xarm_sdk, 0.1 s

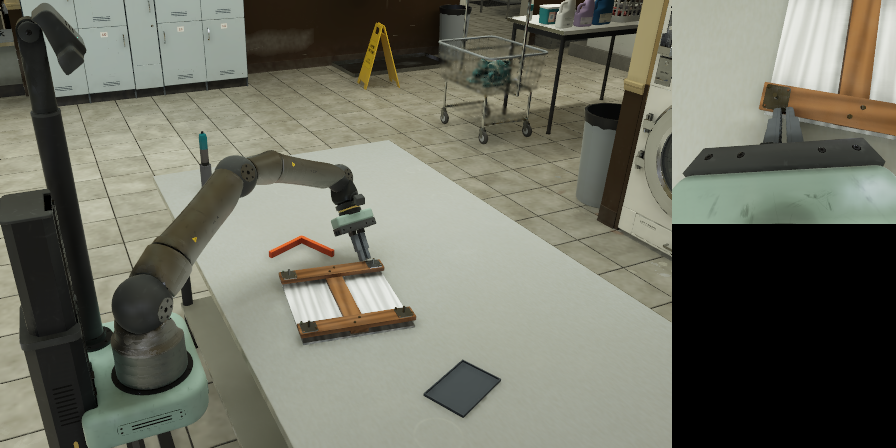R 645 244 41, 9 -56 -82, -99 -12 -3, 6. Base. Camera -38 -1136 919, 36 82 -45, 92 -40 0
arm.set_servo_cartesian([645.5, 244.3, 40.7, -177.9, -34.5, -84.1])
arm.set_gripper_position(47)
base.move(0.0, 0.0, 0.0)

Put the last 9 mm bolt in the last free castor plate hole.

arm.set_servo_cartesian([645.6, 243.0, 39.8, -178.1, -27.8, -84.0])
arm.set_gripper_position(0)
base.move(0.0, -0.1, 0.0)
